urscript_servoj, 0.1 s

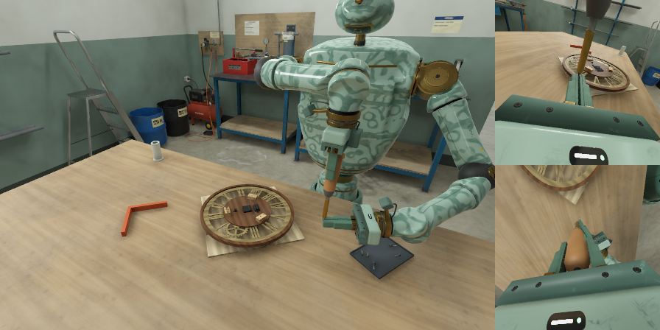R joints 107 -5 -90 60 135 -115 15, 529 62 258, -1 -1 -100, -100 2 1, 34. L joints 35 37 -49 88 -53 39 -108, 525 68 96, 35 -93 -8, -94 -35 0, 2. Torso joints 287. Base. Camera 1099 160 578, -75 -45 -49, -51 86 -1
servoj([1.8671, -0.0835, -1.5670, 1.0551, 2.3589, -2.0067, 0.2622]) # right
rq_move(176) # right
servoj([0.6115, 0.6385, -0.8473, 1.5310, -0.9207, 0.6838, -1.8859]) # left
rq_move(252) # left
set_torso([0.287])
set_base([0.000, 0.000, 0.0000])

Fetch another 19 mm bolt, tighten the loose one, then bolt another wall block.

servoj([1.9138, -0.0840, -1.6475, 1.0655, 2.3949, -1.9276, 0.6249]) # right
rq_move(199) # right
servoj([0.6089, 0.6367, -0.8428, 1.5326, -0.9172, 0.6871, -1.8915]) # left
rq_move(255) # left
